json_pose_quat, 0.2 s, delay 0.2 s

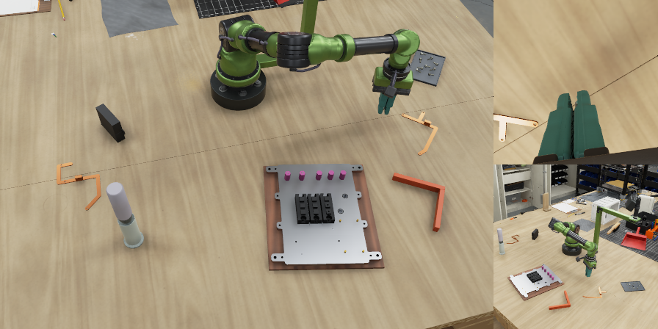R 237 361 74, 4 -1 -100, -39 -92 0, 7. Camera 1047 -240 1033, -59 15 -79, 24 97 0
{"arm": {"position": [0.237, 0.361, 0.074], "rotation": [0.003, 0.979, -0.201, 0.020], "gripper": 0.007}}

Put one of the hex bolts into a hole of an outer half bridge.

{"arm": {"position": [0.274, 0.316, 0.078], "rotation": [0.001, 0.868, -0.497, -0.004], "gripper": 0.000}}
